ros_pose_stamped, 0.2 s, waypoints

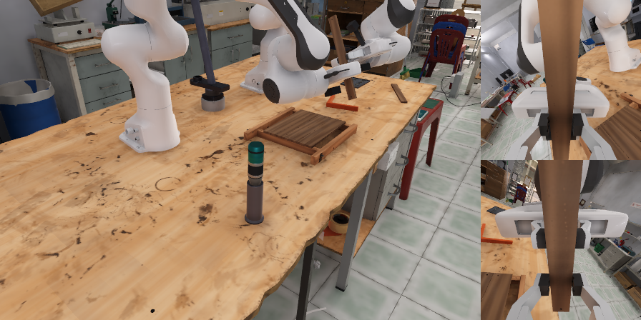R 559 -34 249, 34 94 0, 82 -29 49, 26. L 545 -3 290, -35 -94 1, -82 30 -50, 27. Camera 935 -1072 560, -51 70 -50, 80 59 0
right_pose: {position: {x: 0.5589, y: -0.0337, z: 0.2490}, orientation: {x: -0.457, y: -0.541, z: -0.661, w: 0.246}}
right_gripper: {position: 0.0262}
left_pose: {position: {x: 0.5452, y: -0.0028, z: 0.2903}, orientation: {x: 0.241, y: -0.663, z: 0.541, w: 0.458}}
left_gripper: {position: 0.0273}

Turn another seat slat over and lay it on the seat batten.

right_pose: {position: {x: 0.5589, y: -0.0338, z: 0.2492}, orientation: {x: -0.457, y: -0.541, z: -0.661, w: 0.246}}
right_gripper: {position: 0.0223}
left_pose: {position: {x: 0.5453, y: -0.0029, z: 0.2904}, orientation: {x: 0.241, y: -0.663, z: 0.541, w: 0.458}}
left_gripper: {position: 0.0384}
